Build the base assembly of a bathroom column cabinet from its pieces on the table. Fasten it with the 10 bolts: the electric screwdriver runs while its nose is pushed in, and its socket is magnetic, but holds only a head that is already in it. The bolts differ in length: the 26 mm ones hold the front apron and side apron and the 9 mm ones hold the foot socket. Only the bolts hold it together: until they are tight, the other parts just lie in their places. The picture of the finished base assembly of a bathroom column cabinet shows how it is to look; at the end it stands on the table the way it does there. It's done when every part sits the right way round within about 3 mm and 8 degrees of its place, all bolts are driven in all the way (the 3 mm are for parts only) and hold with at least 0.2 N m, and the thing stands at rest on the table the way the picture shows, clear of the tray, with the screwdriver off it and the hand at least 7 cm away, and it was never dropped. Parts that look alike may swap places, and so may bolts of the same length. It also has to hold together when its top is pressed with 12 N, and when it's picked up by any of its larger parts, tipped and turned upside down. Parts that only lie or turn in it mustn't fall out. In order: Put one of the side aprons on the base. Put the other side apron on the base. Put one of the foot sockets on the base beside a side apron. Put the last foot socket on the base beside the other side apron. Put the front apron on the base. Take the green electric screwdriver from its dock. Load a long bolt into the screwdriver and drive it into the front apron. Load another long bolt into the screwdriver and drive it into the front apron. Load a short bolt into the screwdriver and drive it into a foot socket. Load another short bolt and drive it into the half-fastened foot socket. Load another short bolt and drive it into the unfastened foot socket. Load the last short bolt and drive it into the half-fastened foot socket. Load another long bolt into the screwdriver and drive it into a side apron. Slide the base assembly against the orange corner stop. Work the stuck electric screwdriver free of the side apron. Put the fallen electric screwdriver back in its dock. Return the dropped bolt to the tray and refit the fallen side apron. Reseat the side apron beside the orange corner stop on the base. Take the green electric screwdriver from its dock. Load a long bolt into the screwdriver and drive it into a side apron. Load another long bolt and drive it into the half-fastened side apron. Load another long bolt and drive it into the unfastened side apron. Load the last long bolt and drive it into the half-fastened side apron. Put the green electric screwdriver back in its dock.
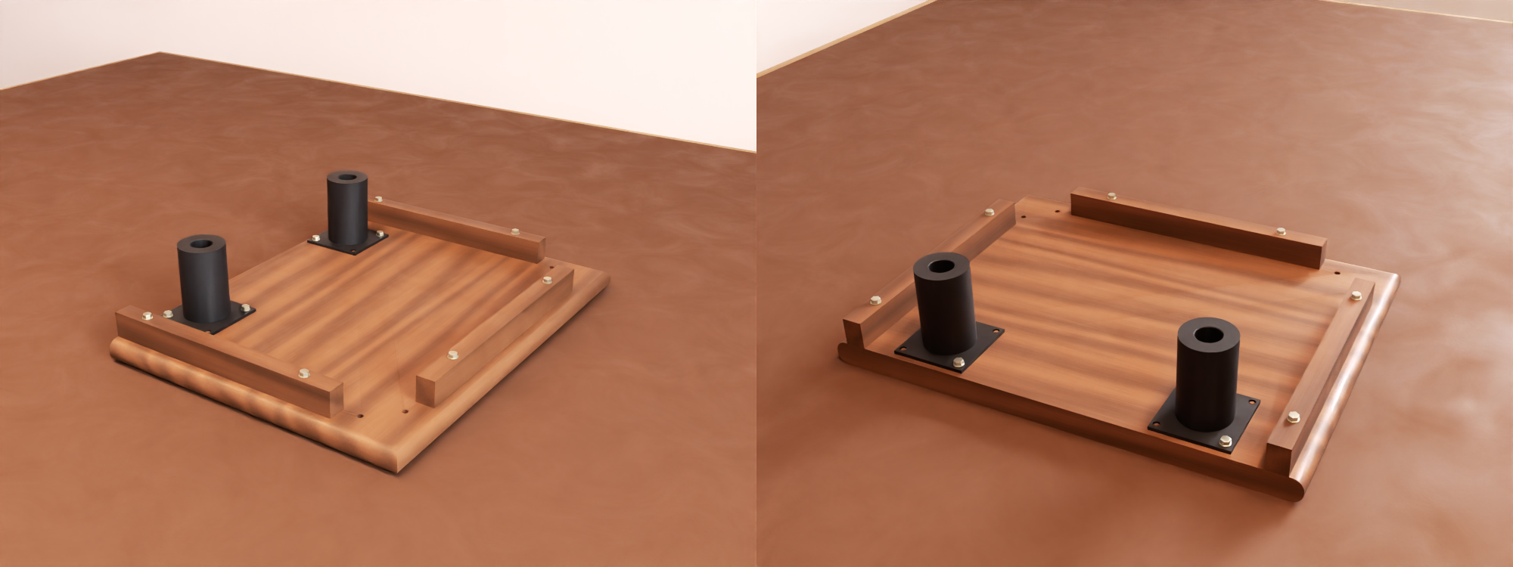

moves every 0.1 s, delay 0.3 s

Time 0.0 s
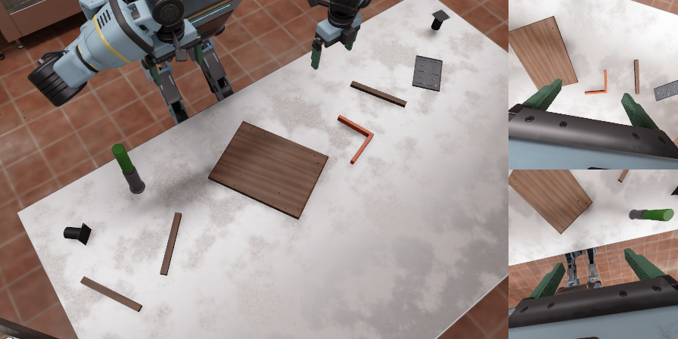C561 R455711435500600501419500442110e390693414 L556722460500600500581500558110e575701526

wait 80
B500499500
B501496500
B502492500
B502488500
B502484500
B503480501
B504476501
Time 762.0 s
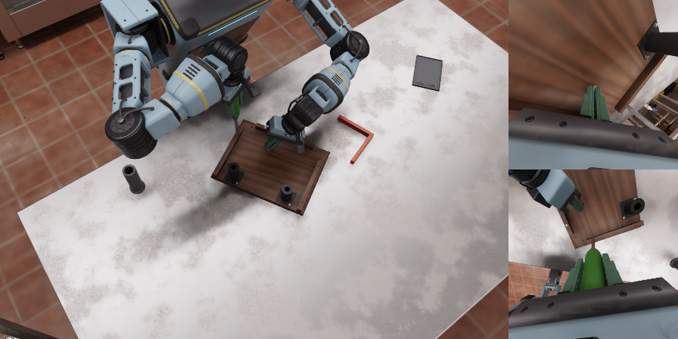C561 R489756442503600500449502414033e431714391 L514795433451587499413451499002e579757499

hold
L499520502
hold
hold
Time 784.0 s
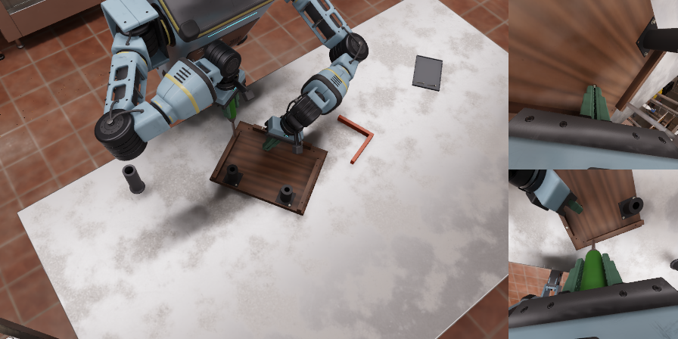C561 R487756439507600501449504414033e424715390 L512795432450586498414450500002e579758499

hold
hold
hold
hold
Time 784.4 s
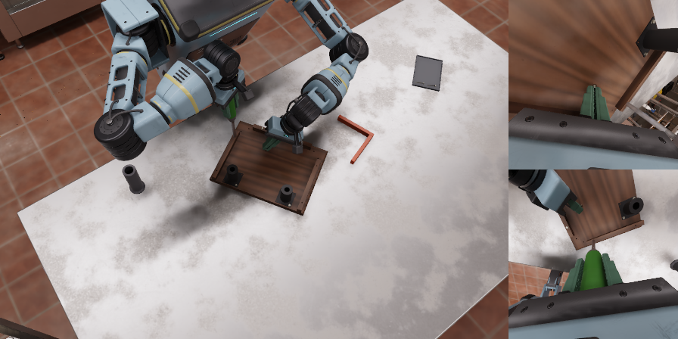C561 R486756439507600501449504414033e424715390 L512795432450586498414450500002e579758499

hold
hold
hold
hold
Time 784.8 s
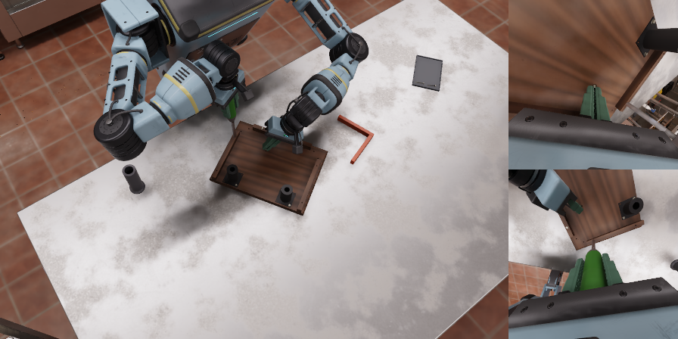C561 R486756439507600501449505414033e424715390 L512795432450586498414450500002e579758499

hold
hold
hold
hold
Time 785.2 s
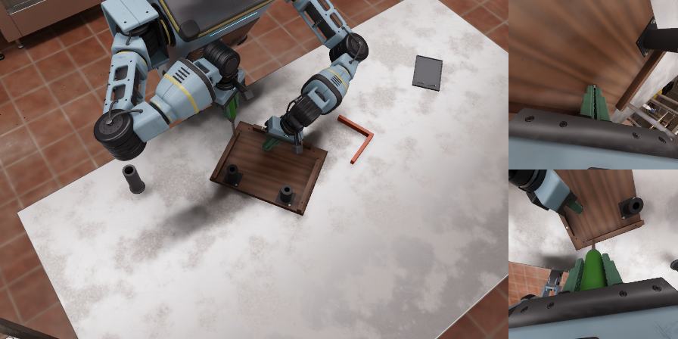C561 R486756439507600501449505414033e424715390 L512795432450586498414450500002e579758499

R503500501
R503500500
R503499500
R502499499
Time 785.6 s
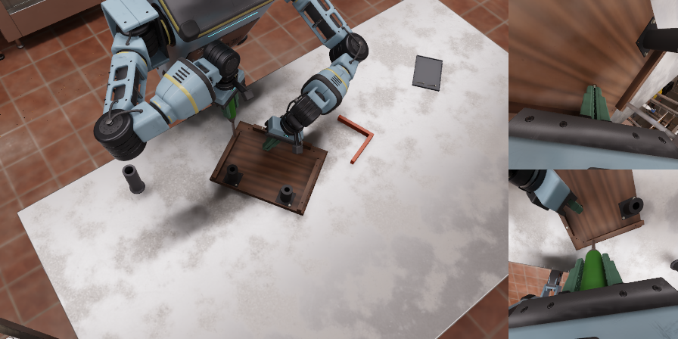C561 R486756439507600501449505414033e424715390 L512795432450586498414450500002e579758499

hold
hold
hold
hold
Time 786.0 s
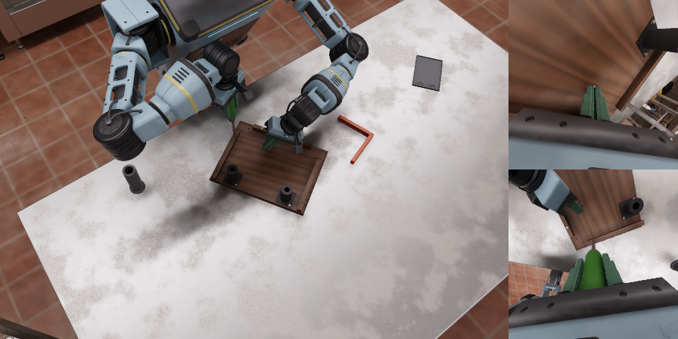C561 R486756439508600501449505414033e424715390 L512795432450586498414450500002e579758499

hold
R503499500
hold
hold
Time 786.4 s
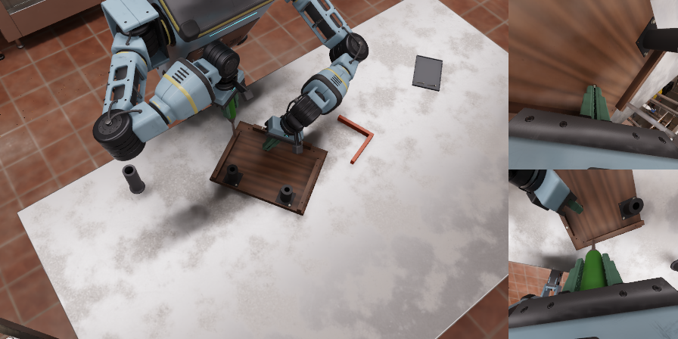C561 R486756439508600501449505414033e424715390 L512795432450586498414450500002e579758499

hold
hold
hold
hold
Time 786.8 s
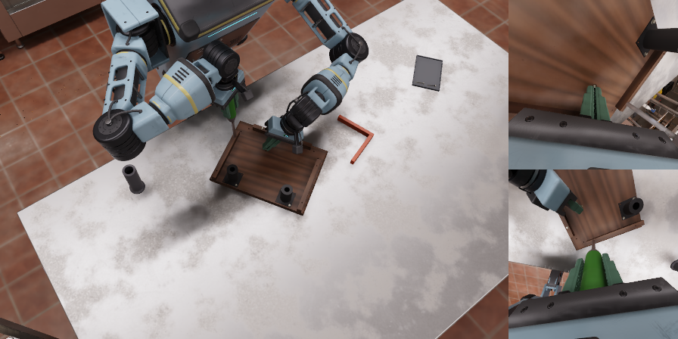C561 R486756439507600501449505414033e424715390 L512795432450586498414450500002e579758499

hold
hold
hold
hold
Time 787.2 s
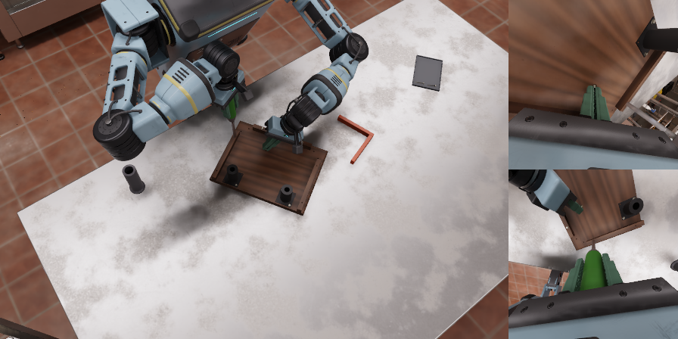C561 R486756439508600501449505414033e424715390 L512795432450586498414450500002e579758499

hold
hold
hold
hold
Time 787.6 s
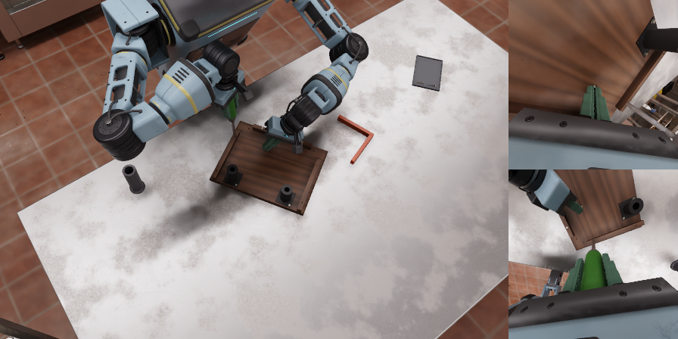C561 R486756439508600501449505414033e424715390 L512795432450586498414450500002e579758499

hold
hold
hold
hold
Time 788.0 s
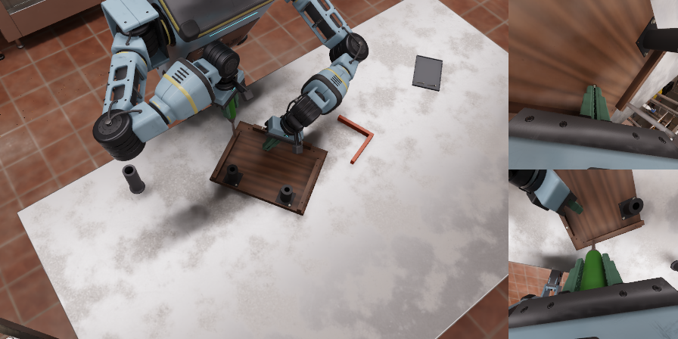C561 R486756439508600501449505414033e424715390 L512795432450586498414450500002e579758499

hold
hold
hold
hold
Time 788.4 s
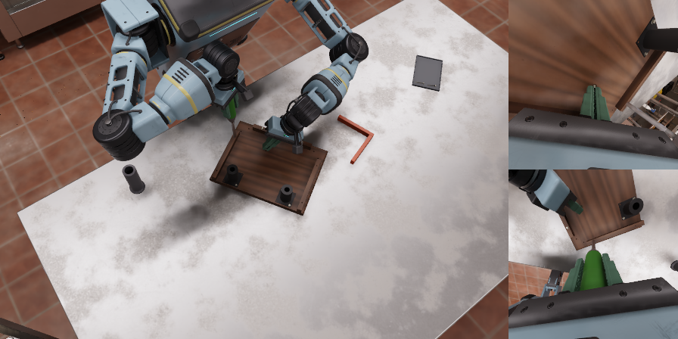C561 R486756439508600501449505414033e423715390 L512795432450586498414450500002e579758499

hold
hold
hold
hold
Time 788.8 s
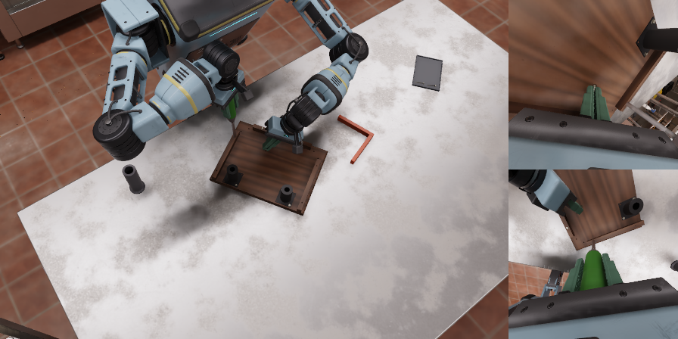C561 R486756439508600501449505414033e423715390 L512795432450586498414450500002e579758499

hold
hold
hold
hold
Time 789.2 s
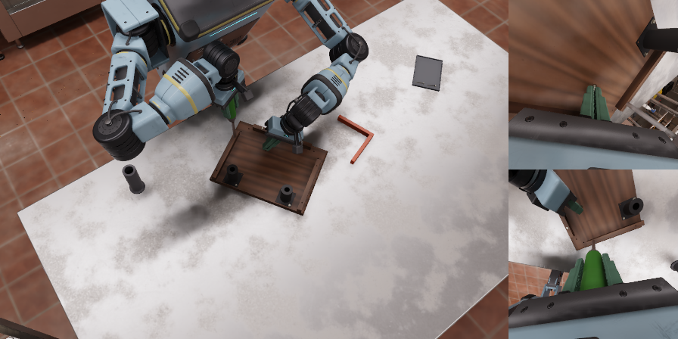C561 R486756439508600501449505414033e423715390 L512795432450586498414450500002e579758499

hold
hold
R502499500507499493500
hold
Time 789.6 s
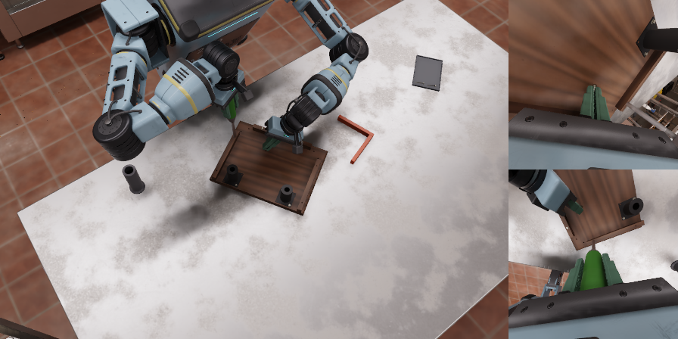C561 R486756439508600501449505414033e423715390 L512795432450586498414450500002e579758499

R503499501506500494500
hold
hold
hold
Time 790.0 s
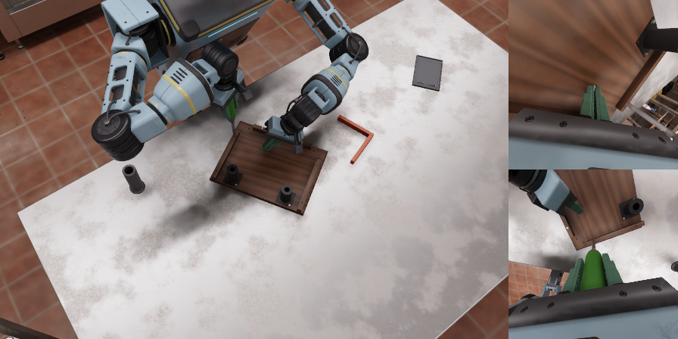C561 R486756439508600501449506414033e423716390 L512795432450586498414450500002e579758499

hold
hold
hold
hold
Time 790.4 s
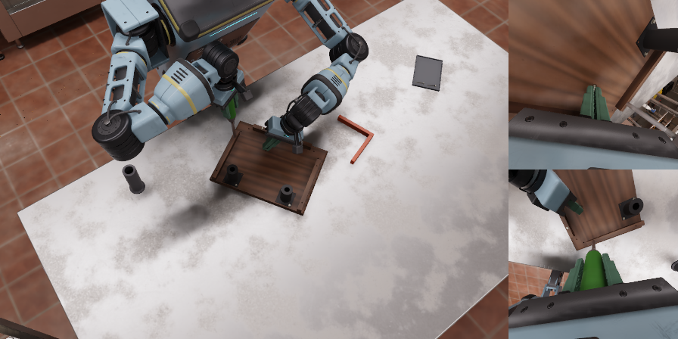C561 R486756439508600501449506414033e423716390 L512795432450586498414450500002e579758499

hold
hold
R503499501508499493500
hold
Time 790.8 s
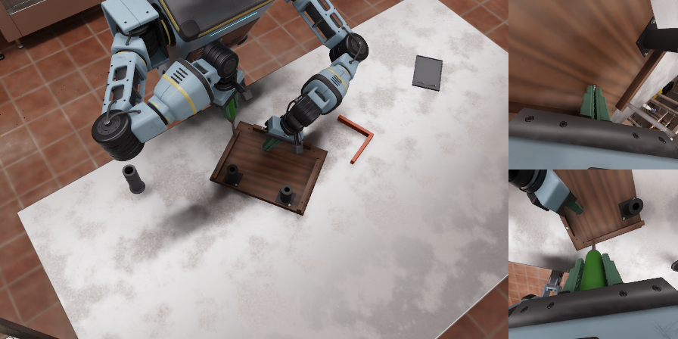C561 R486756439509600501449506414033e423716390 L512795432450586498414450500002e579758499

hold
hold
hold
hold
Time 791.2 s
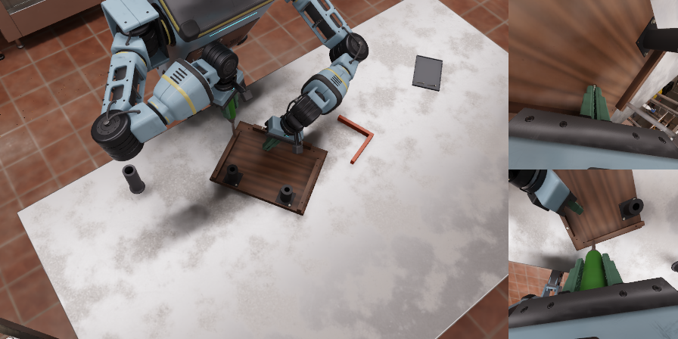C561 R486756439509600502449506414033e422716390 L512795432450586498414450500002e579758499

hold
hold
hold
hold
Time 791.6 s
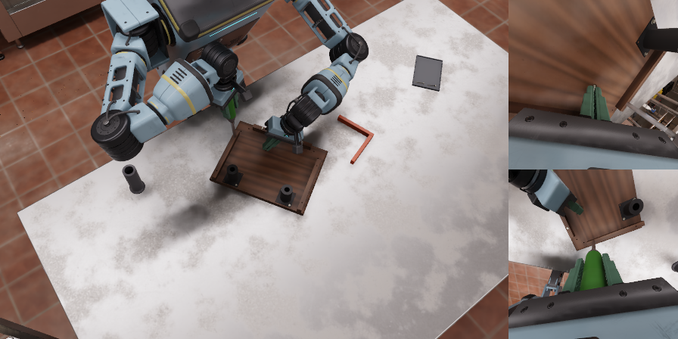C561 R486756439509600502449506414033e422716390 L512795432450586498414450500002e579758499

hold
hold
hold
hold
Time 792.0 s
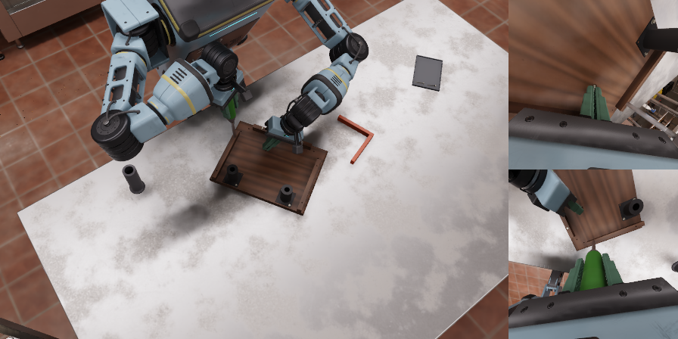C561 R486756439509600501449506414033e422716390 L512795432450586498414450500002e579758499

hold
hold
hold
hold
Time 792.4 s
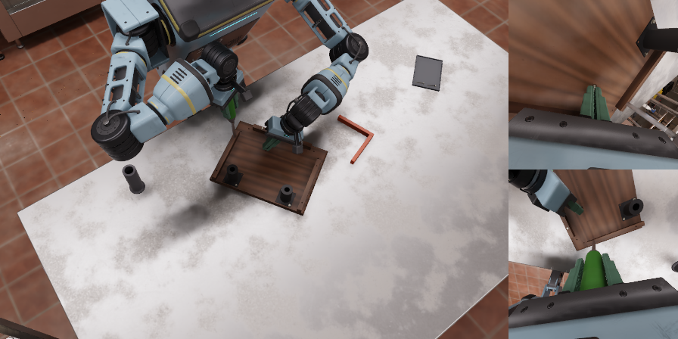C561 R486756439509600501449506414033e422716390 L512795432450586498414450500002e579758499

hold
hold
hold
hold
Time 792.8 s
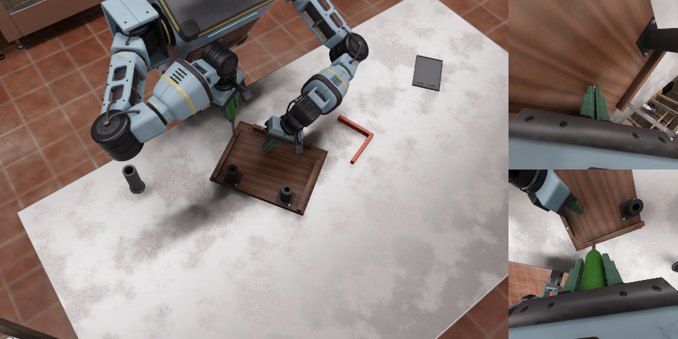C561 R486756439509600501449506414033e422716390 L512795432450586498414450500002e579758499

hold
hold
hold
hold
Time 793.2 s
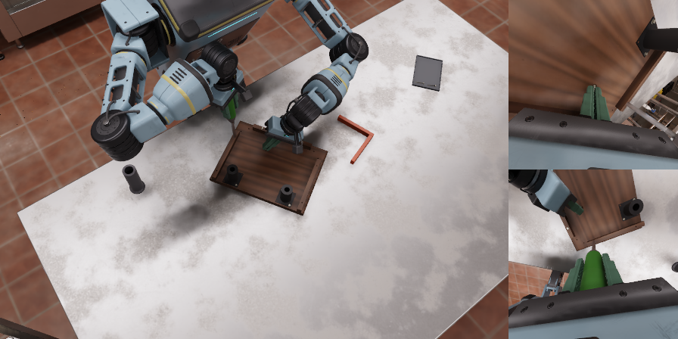C561 R486756439509600501449506414033e422716390 L512795432450586498414450500002e579758499

hold
hold
hold
hold
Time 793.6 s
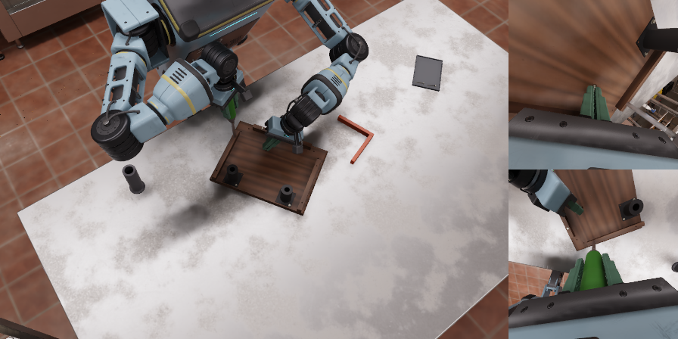C561 R486756439509600501449506414033e422716390 L512795432450586498414450500002e579758499

hold
hold
hold
hold
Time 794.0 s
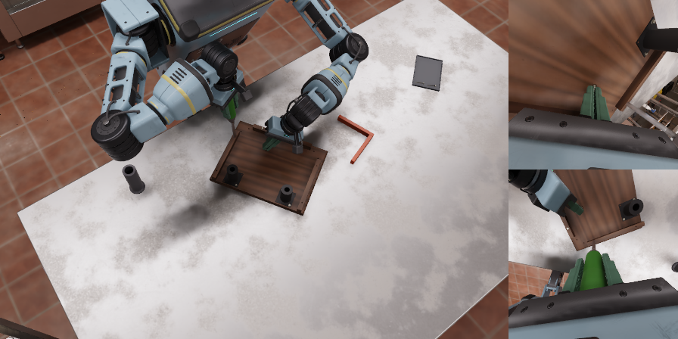C561 R486756439509600501449506414033e422716390 L512795432450586498414450500002e579758499

hold
hold
hold
hold
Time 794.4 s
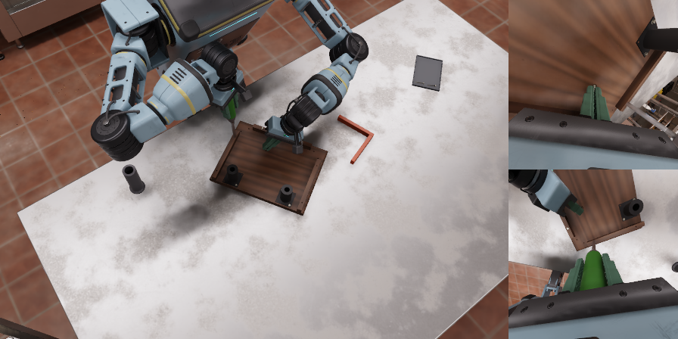C561 R486756439510600501449506414033e422716390 L512795432450586498414450500002e579758499

hold
hold
hold
hold
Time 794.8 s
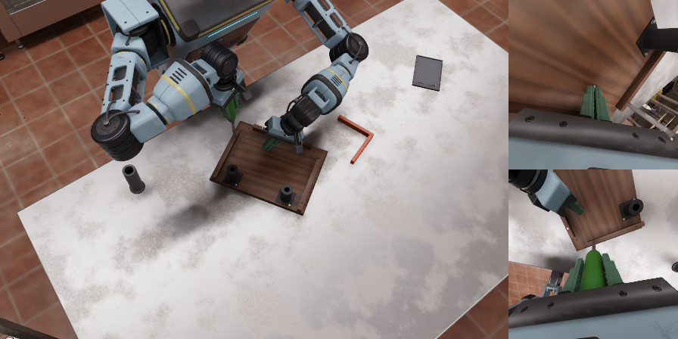C561 R486756439509600501449506414033e422716390 L512795432450586498414450500002e579758499

hold
hold
hold
hold
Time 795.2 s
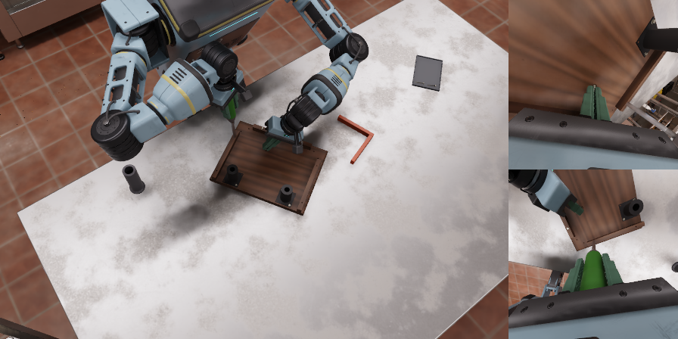C561 R486756439510600501449506414033e422716390 L512795432450586498414450500002e579758499

hold
R503499502507499495500
R503499502506500496500
R503499502505500497500
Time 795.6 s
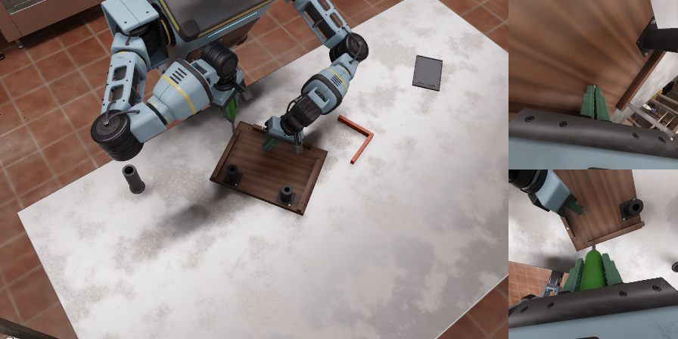C561 R486756439510600501449506414033e422716390 L512795432450586498414450500002e579758499

R503500502504499497500
R502500501503499498500
R502500501502500499500
R502501501502500499500
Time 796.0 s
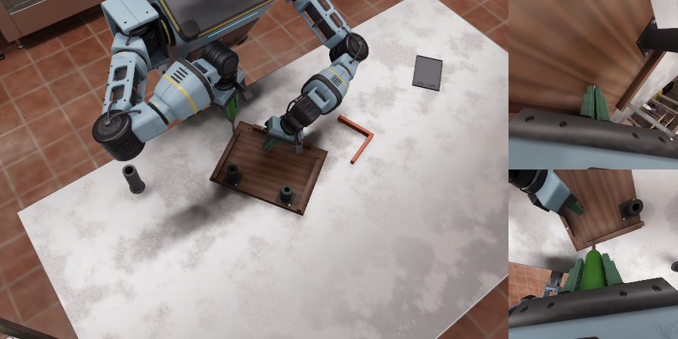C561 R487756439509600501449505414033e423715390 L512795432450586498414450500002e579758499

hold
hold
hold
hold
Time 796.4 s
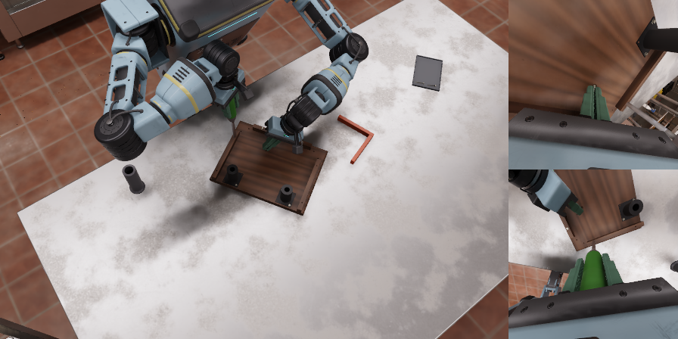C561 R487756439508600500449504414033e424715390 L512795432450586498414450500002e579758499

hold
hold
hold
hold
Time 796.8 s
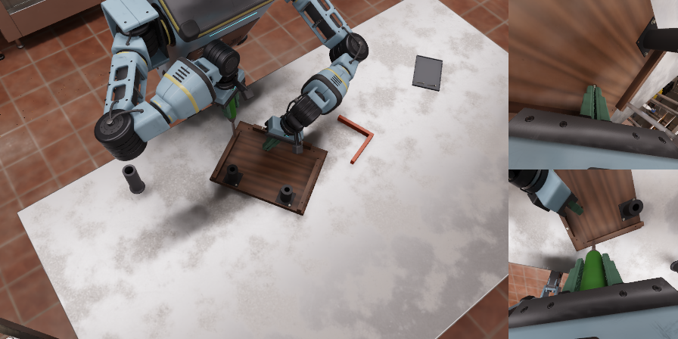C561 R487756439508600500449504414033e424715390 L512795432450586498414450500002e579758499

hold
hold
hold
hold
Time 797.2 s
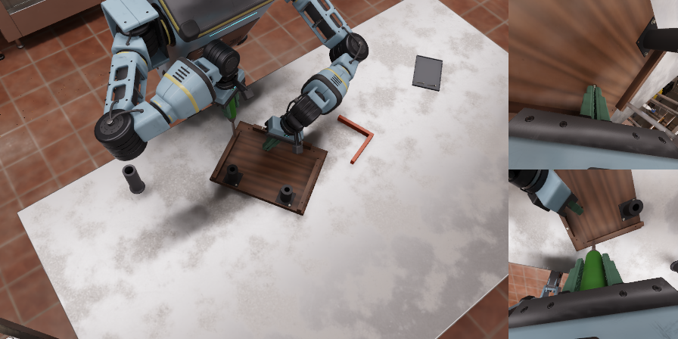C561 R487756439508600500449504414033e425715390 L512795432450586498414450500002e579758499

hold
hold
hold
L505520505
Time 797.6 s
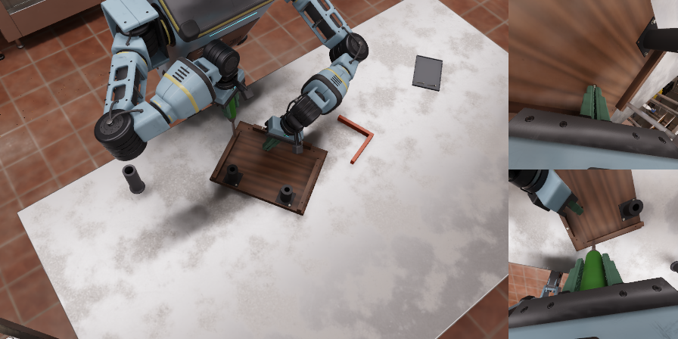C561 R487756439508600500449504414033e424715390 L512795432450586498414450500002e579758499

hold
R502500500502500499500 L505521505
hold
hold
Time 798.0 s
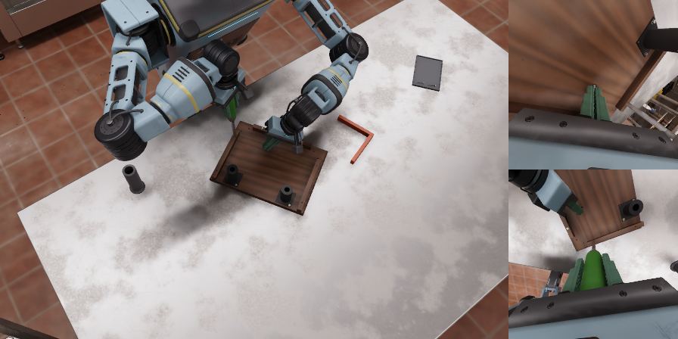C561 R487756439508600500449504414033e424715390 L512795432450586498414450500002e579758499

R502500500501500500500
hold
R501500499
hold
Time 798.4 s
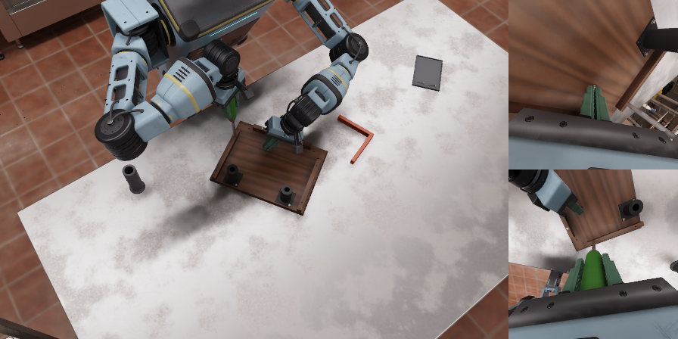C561 R487756439508600499449503414033e425715390 L512795432450586498414450500002e579758499

hold
hold
hold
hold
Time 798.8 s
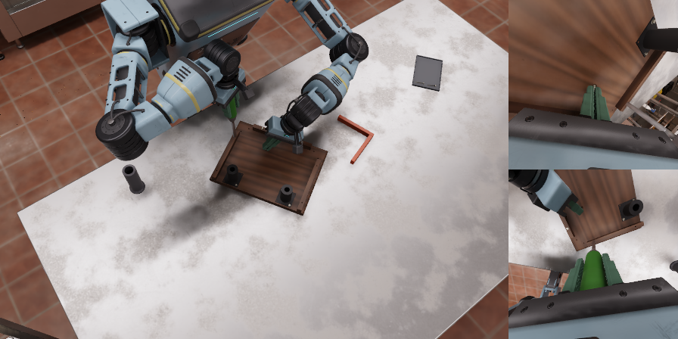C561 R487756439508600499449503414033e425715390 L512795432450586498414450500002e579758499

hold
hold
hold
hold
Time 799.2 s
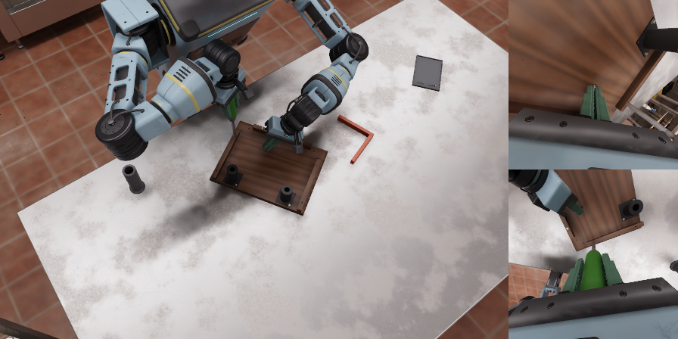C561 R487756439508600499449503414033e425715390 L512795432450586498414450500002e579758499

hold
hold
hold
hold
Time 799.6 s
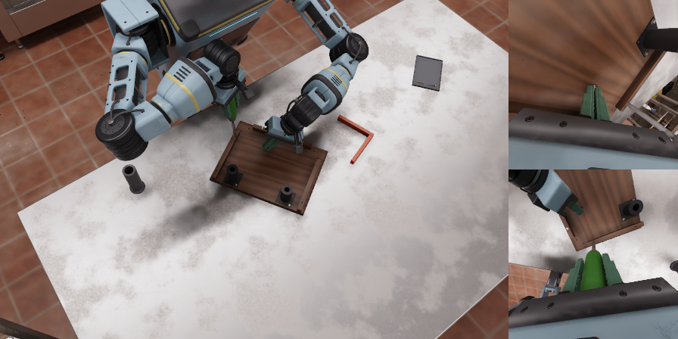C561 R487756439508600499449503414033e425715390 L512795432450586498414450500002e579758499

hold
hold
hold
hold
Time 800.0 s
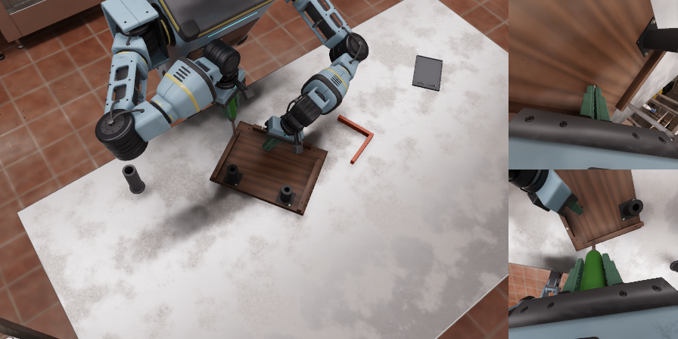C561 R487756439508600499449504414033e425715390 L512795432450586498414450500002e579758499

hold
hold
hold
hold
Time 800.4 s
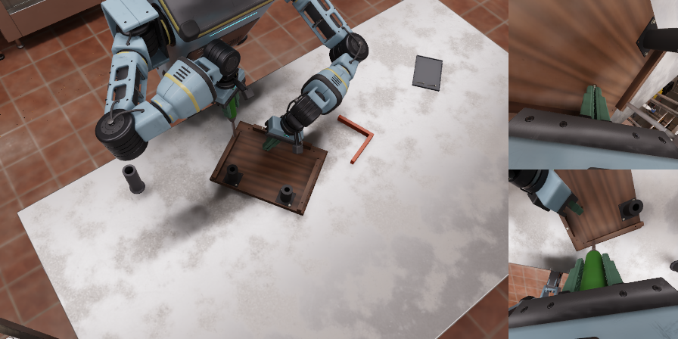C561 R487756439508600499449503414033e425715390 L512795432450586498414450500002e579758499

hold
hold
hold
hold
